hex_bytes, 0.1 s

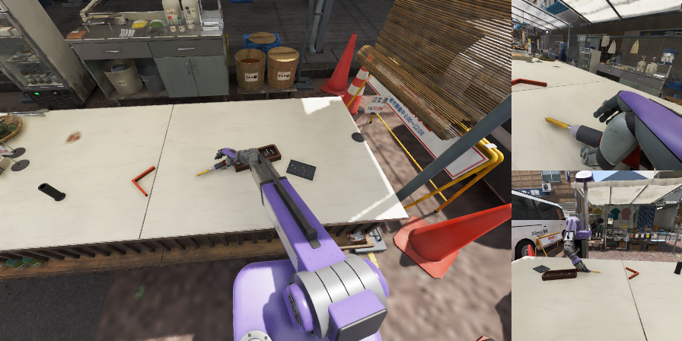R -189 833 655, -56 83 -8, -51 -27 81, 53, tips 15 14 122, 21 82 123, 4 82 123, -12 83 120, -28 84 106. Base. Head -5 54. Camera 1653, 0 81 59, 100 0 0

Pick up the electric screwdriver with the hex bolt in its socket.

7CC8048508008008006BC800800800800800800800800800800800800800800800800800800800800
